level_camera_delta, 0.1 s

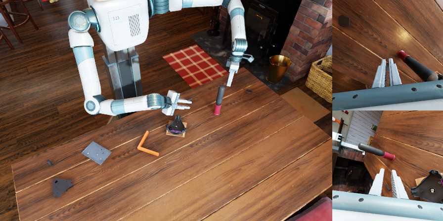R 110 1026 945, 71 56 42, -32 79 -52, 22. L 379 1039 1133, -7 99 -13, -24 -15 -96, 9. Base. Camera 1220, -1 75 66, 100 2 0

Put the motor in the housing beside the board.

R516505511505502496500 L471444479495487507491 B500500500
